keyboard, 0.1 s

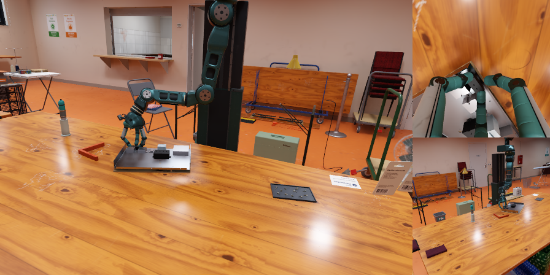R -318 462 1150, 0 100 0, 85 0 53, 27, tips 0 -26 152, 13 8 148, -21 12 151. Base. Camera 494, 2 34 94, 100 -5 0

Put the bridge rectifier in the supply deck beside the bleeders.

> a1 s1 x15
